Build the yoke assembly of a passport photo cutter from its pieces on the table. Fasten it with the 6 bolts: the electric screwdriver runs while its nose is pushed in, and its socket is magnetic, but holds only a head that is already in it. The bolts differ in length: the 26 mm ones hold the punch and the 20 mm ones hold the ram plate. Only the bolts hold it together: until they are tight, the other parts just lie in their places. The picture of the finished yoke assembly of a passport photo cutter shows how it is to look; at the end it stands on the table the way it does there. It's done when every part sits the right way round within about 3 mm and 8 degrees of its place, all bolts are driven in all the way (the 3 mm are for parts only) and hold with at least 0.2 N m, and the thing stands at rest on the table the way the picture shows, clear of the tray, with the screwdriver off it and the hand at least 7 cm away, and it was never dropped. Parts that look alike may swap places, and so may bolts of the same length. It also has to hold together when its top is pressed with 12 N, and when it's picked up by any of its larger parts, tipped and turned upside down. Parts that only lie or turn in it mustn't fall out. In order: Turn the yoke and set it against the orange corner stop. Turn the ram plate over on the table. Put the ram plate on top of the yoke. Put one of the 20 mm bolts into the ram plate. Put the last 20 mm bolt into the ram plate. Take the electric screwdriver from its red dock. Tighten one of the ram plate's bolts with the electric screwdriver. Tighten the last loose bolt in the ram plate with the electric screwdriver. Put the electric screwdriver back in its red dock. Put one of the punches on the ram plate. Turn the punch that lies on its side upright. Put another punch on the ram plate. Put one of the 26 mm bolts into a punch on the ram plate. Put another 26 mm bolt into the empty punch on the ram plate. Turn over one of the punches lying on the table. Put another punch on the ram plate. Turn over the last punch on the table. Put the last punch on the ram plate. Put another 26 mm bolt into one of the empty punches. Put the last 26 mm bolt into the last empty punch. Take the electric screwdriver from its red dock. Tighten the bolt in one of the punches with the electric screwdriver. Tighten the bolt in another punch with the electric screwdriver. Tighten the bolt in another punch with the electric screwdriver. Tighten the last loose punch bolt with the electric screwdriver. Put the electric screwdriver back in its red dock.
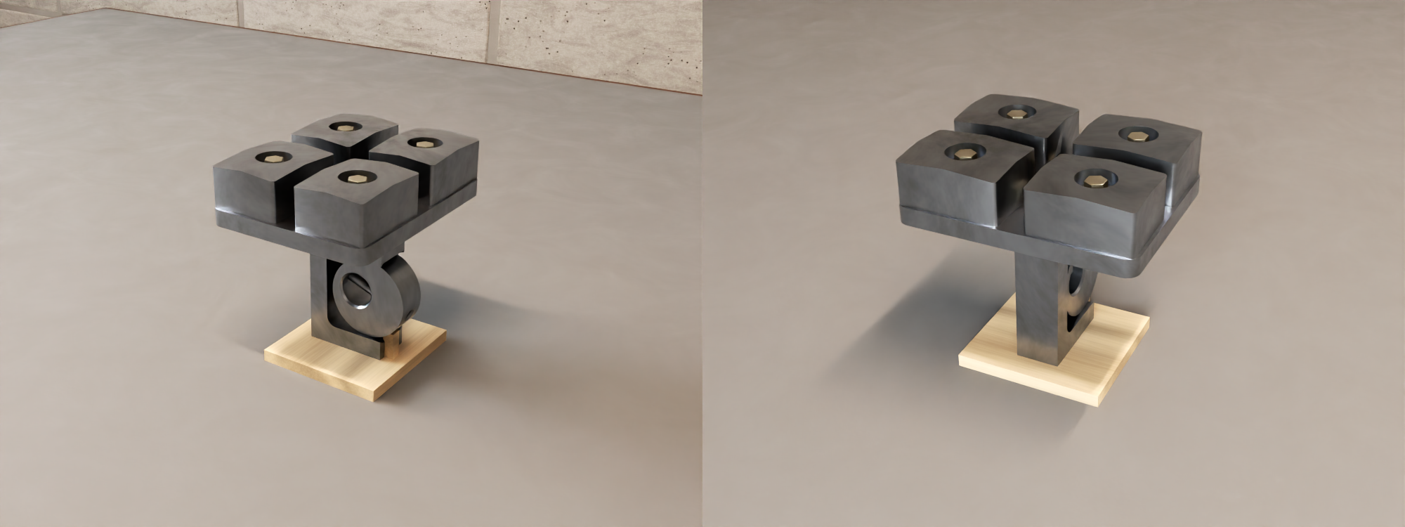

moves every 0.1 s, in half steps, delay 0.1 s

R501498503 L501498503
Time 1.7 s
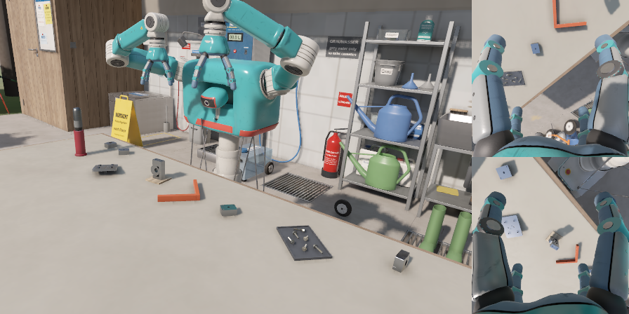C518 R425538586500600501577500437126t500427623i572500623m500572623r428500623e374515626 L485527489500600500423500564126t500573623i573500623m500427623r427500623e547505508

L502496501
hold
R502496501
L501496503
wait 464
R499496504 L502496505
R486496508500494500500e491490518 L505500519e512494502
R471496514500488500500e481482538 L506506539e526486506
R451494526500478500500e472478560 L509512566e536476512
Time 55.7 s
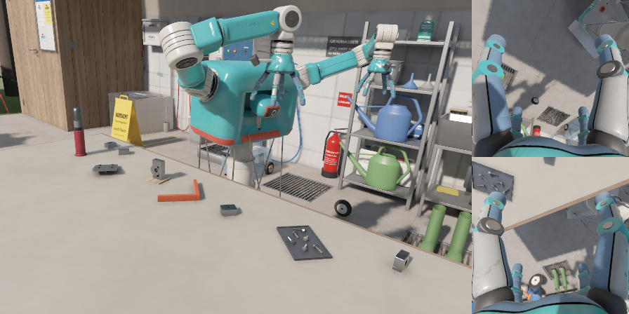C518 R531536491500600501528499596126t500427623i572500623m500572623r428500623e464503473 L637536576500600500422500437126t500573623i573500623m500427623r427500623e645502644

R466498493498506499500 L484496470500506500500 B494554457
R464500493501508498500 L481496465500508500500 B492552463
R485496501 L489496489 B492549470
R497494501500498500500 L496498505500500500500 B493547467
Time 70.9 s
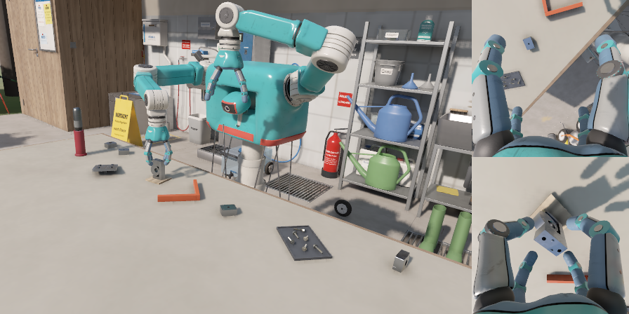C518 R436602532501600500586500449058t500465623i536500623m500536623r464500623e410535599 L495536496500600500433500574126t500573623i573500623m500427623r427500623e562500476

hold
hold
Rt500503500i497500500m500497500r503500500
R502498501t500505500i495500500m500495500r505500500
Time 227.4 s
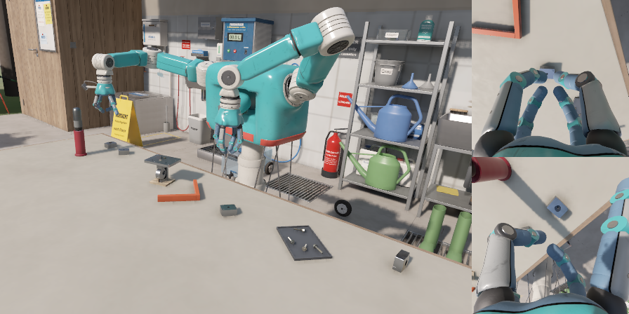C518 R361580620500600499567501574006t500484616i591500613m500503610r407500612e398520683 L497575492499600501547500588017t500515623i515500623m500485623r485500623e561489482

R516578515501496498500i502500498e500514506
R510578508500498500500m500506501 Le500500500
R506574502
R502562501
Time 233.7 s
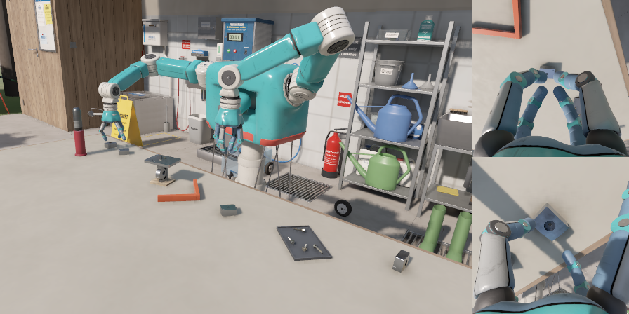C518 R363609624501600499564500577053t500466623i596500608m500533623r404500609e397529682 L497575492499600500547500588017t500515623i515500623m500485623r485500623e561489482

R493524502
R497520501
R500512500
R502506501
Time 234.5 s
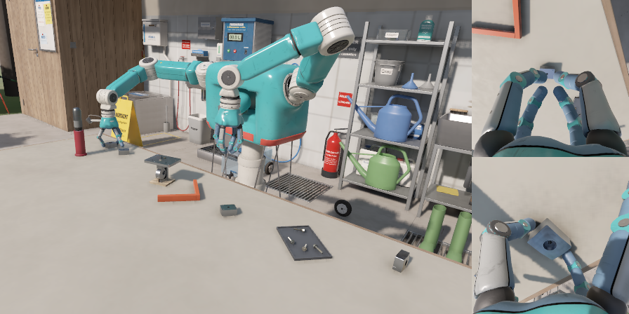C518 R360616623501600499563500578053t500466623i596500608m500533623r404500609e396532680 L497575492499600500547500588017t500515623i515500623m500485623r485500623e561489482

Rt500505500
Rt500505500m500495500
Rt500505500m500495500
Rt500503500m500499500
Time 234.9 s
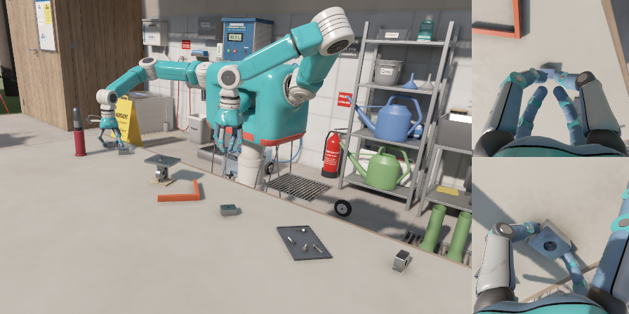C518 R360616623501600499563500578043t500472623i596500608m500528623r404500609e396533680 L497575492499600500547500588017t500515623i515500623m500485623r485500623e561489482

Rt500505498i499500501m500492498r501500501
Rt500510496i495500504m500485494r505500504
Rt500514494m500479491
Ri495500504r505500504
Rt500515494i495500504m500479491r505500504
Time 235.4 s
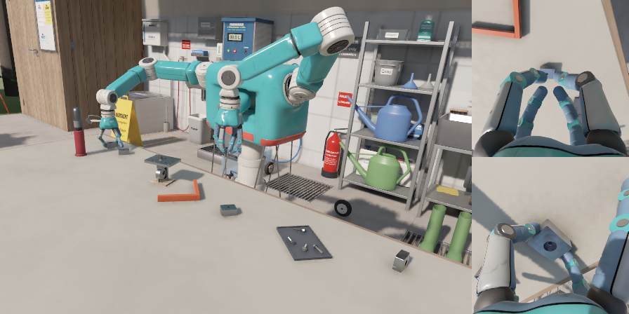C518 R360616623501600499563500578039t500474623i592500612m500527623r408500612e396533680 L497576492500600500547500588017t500515623i515500623m500485623r485500623e561489482

Ri495500504r505500504
Ri494500504r506500504
Ri494500504r506500504
Ri494500504r506500504
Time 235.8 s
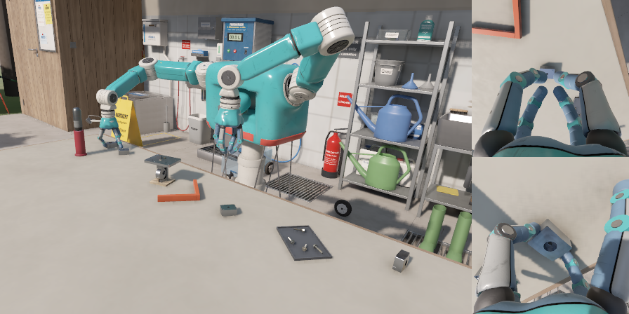C518 R360616623501600499563500578039t500474623i587500616m500527623r414500616e396533680 L497575492499600500547500588017t500515623i515500623m500485623r485500623e561489482

Ri494500503r506500503
Ri494500503r505500503
hold
Ri495500502r504500502
Ri496500502r503500501
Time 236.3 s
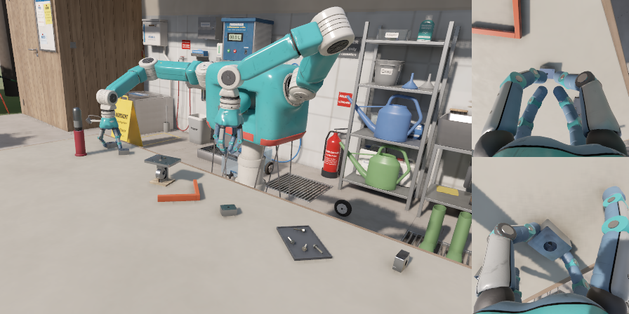C518 R360616623501600499563500578039t500474623i579500620m500527623r420500620e396533680 L497575492499600500547500588017t500515623i515500623m500485623r485500623e561489482

hold
Rr502500501
R502482501
R503464499
R516450480500508500500
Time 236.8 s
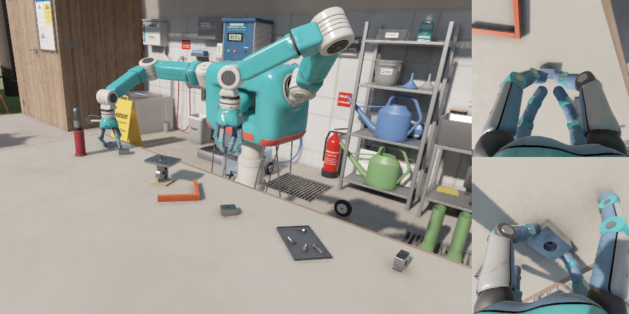C518 R360615623501600500563500578039t500474623i575500622m500527623r424500622e396532680 L497576492500600501547500588017t500515623i515500623m500485623r485500623e561489482

R537450459500518500500
R554458439500526500500
R562468429500532500500e489492468
R566472425498534499500 Le500502500
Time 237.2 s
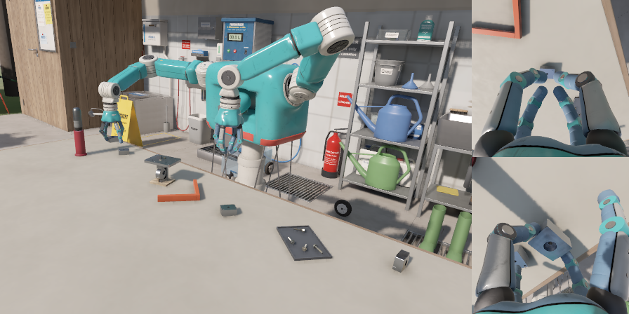C518 R367606616500600500572500570039t500474623i575500622m500527623r424500622e395529679 L497575492500600500547500588017t500515623i515500623m500485623r485500623e561489482

R566474423498532499500e486500454
R568476423500532500500 Le504508501
R566470423500532500500e484498440
R570476424501534498500
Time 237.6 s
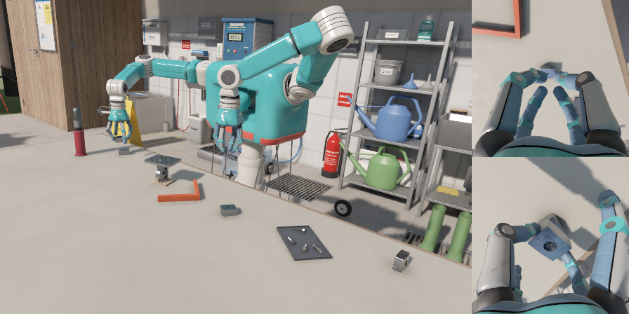C518 R381601599500600499586501551039t500474623i575500622m500527623r424500622e393529669 L497575492499600500547500588017t500515623i515500623m500485623r485500623e561488482

R568470419500534500500
R568474423500532500500
R567476425498532499500
R567476425498534499500
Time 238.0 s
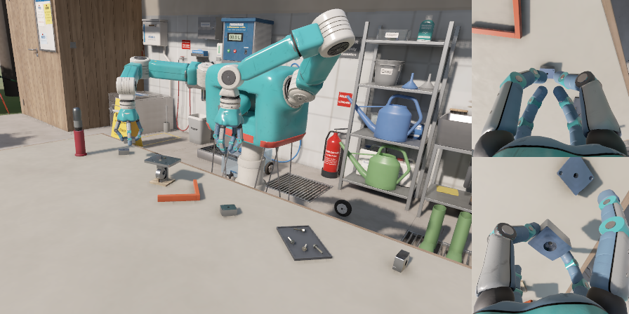C518 R396597582500600500596500528039t500474623i575500622m500527623r424500622e390530653 L497575492499600500547500588017t500515623i515500623m500485623r485500623e562490482

R567474425500534500500
R567474425500532500500e512492414
R567476425498532499500
R567476425498532499500
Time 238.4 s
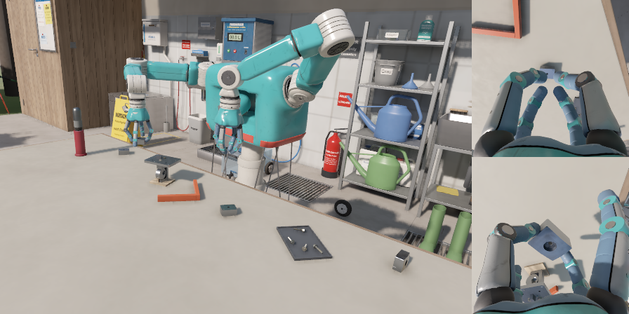C518 R411593566500600500600500504039t500474623i575500622m500527623r424500622e392530636 L497575492500600501547500588017t500515623i515500623m500485623r485500623e561489482

R567474425500534500500
R568470423500534500500
R570472424498532499500
R563478432498530499500
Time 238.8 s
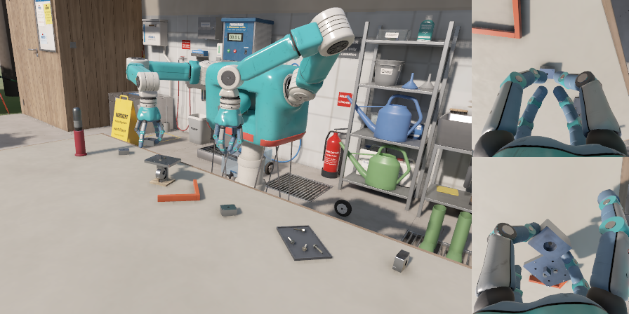C518 R426588550500600500598500479039t500474623i575500622m500527623r424500622e398529617 L497576492500600501547500588017t500515623i515500623m500485623r485500623e561489482

R555486442500526500500e540490436
R535504464500516500500 Le498500499
R513522488
R502528501497502501500
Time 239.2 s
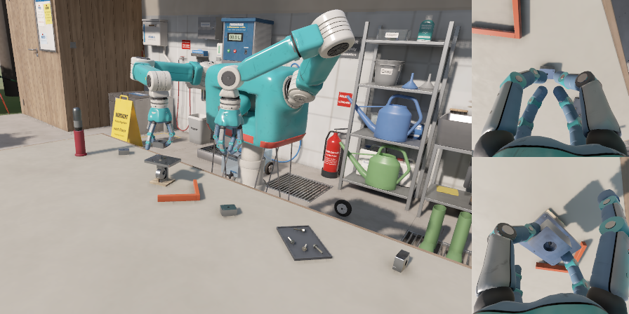C518 R437587537500600500592500462039t500474623i575500622m500527623r424500622e406528603 L497576491500600501547500588017t500515623i515500623m500485623r485500623e562490482

R500532504
R502516501
hold
hold
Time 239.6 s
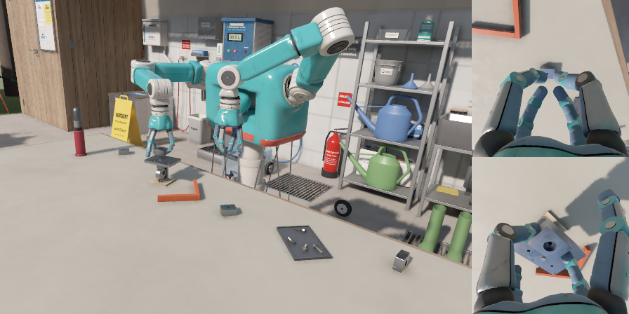C518 R437593537500600499592500461039t500474623i575500622m500527623r424500622e407531603 L497576491500600501547500588017t500515623i515500623m500485623r485500623e561489482

hold
hold
hold
hold
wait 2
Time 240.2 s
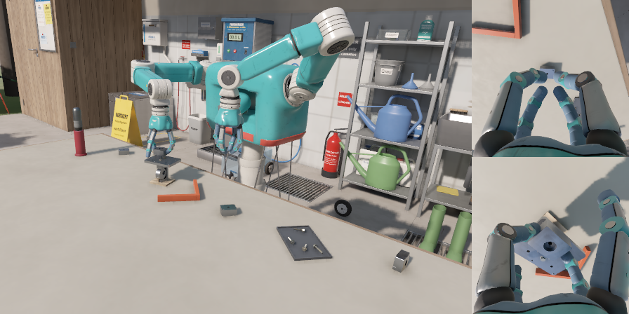C518 R437593537500600499592500461039t500474623i575500622m500527623r424500622e406531603 L497575492500600501547500588017t500515623i515500623m500485623r485500623e561489482

hold
hold
hold
hold
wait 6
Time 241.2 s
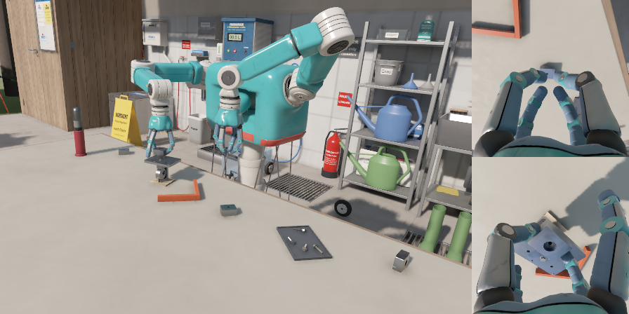C518 R437593537500600499592500461039t500474623i575500622m500527623r424500622e406531603 L497576492500600501547500588017t500515623i515500623m500485623r485500623e561489482

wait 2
R500496500499500502500
R499498497497498503500
R497500497
R498500499
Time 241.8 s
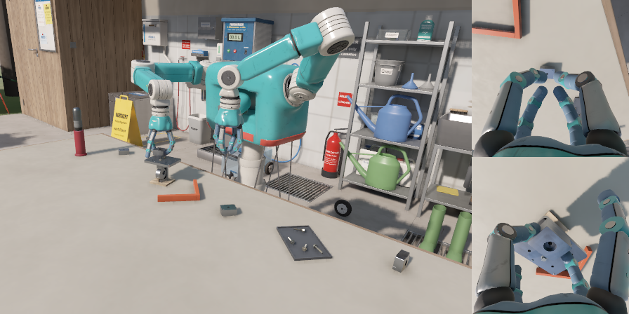C518 R437594537499600498592500462039t500474623i575500622m500527623r424500622e407531603 L497576492500600501547500588017t500515623i515500623m500485623r485500623e561489482

R498500499
hold
R500498500
R502498501
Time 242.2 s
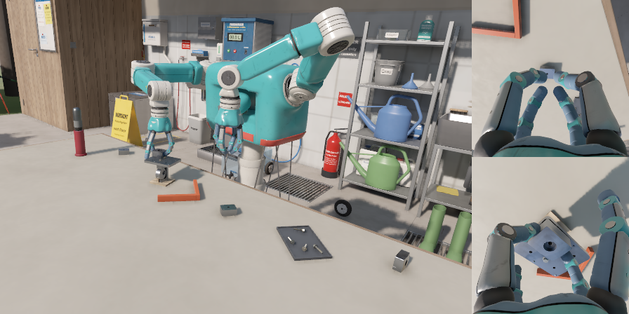C518 R436594536499600498592500462039t500474623i575500622m500527623r424500622e407532603 L497576492500600501547500588017t500515623i515500623m500485623r485500623e561489482

R501500503
hold
R499498502
R499500502
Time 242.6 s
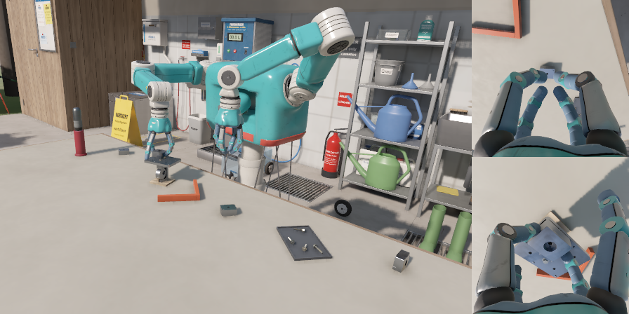C518 R436595536499600498592500462039t500475623i575500622m500527623r424500622e407532603 L497576492499600501547500588017t500515623i515500623m500485623r485500623e561489482

hold
hold
hold
hold
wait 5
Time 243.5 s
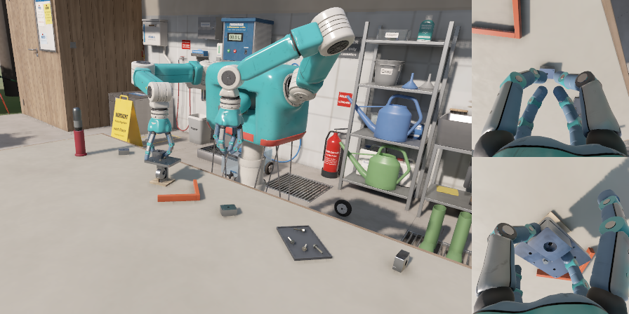C518 R436595536499600498592500462039t500475623i575500622m500527623r424500622e407532603 L497576492499600501547500588017t500515623i515500623m500485623r485500623e561489482

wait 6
R501500503t500512495m500481493
Rt500506498m500491497
Rt500499500m500501500
Rt500498500m500502500
Rt500497500m500502500
Rt500496500m500503500
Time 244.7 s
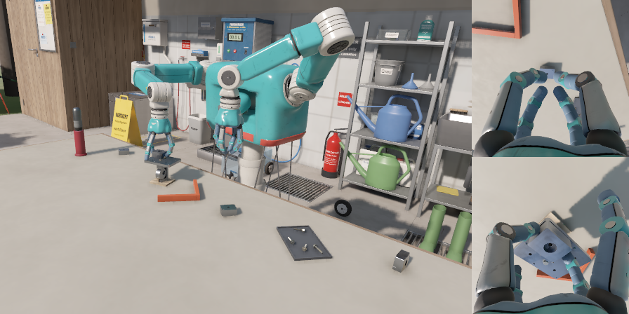C518 R436596537499600498592500462043t500473623i575500622m500530623r424500622e407532603 L497576492499600501547500588017t500515623i515500623m500485623r485500623e561489482

Rt500494500i508500496m500505500r492500496
Ri513500493r488500493
Ri514500492m500502500r485500491
Ri512500492r487500491
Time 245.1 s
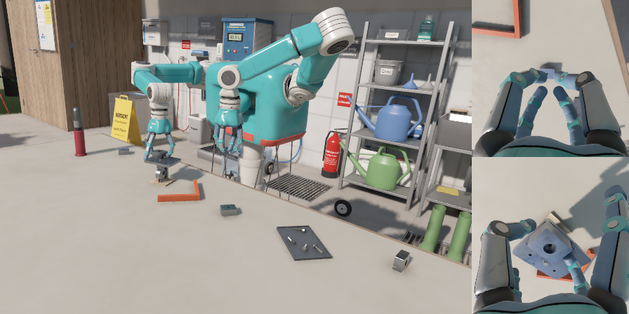C518 R436596537499600498592500462053t500467623i584500618m500534623r417500618e407533603 L497576492499600501547500588017t500515623i515500623m500485623r485500623e561489482

R500494500i509500493r490500493
R500480500i507500494
R502460501r497500497
R502450501r498500498
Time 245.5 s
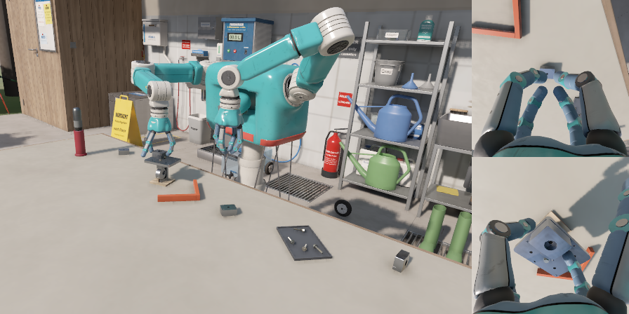C518 R436593536499600498592500462054t500467623i594500610m500534623r406500610e407532603 L497576492500600501547500588017t500515623i515500623m500485623r485500623e561489482

R502452501
R502466501
R502484501r499500499
hold
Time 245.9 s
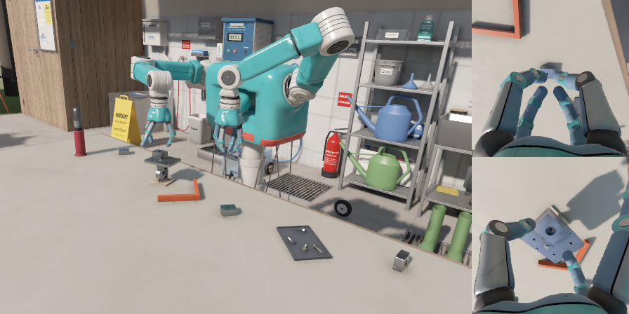C518 R436586536499600498592500462054t500467623i596500609m500534623r404500609e406527603 L497575492499600501547500588017t500515623i515500623m500485623r485500623e561489482

R502496501
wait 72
Lt500502501i503500501m500498501r497500501
Lt500513504i515500505m500487504r488500504
Lt500533505i543500505m500467505r457500504
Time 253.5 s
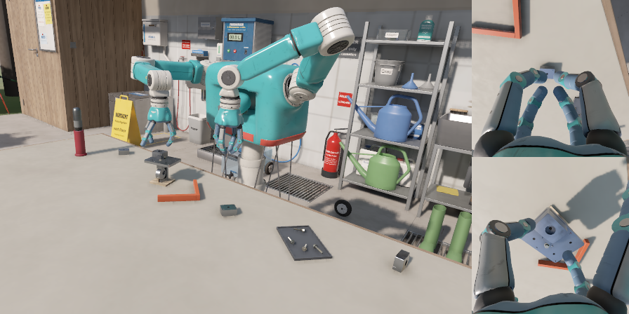C518 R436586536499600498592500462054t500467623i596500609m500534623r404500608e407527603 L497576492499600501547500588017t500515623i515500623m500485623r485500623e561489482

Lt500548501i569500491m500451501r430500491
Lt500545496i567500481m500453496r432500482
Lr454500480
hold
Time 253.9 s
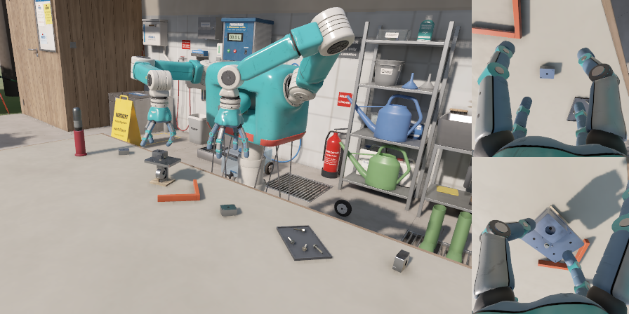C518 R436586536499600498592500462054t500467623i596500609m500534623r404500608e407527603 L497576492499600501547500588104t500560627i574500623m500443628r426500623e561489482

Lm500494498r491500493
Li503500497
hold
hold
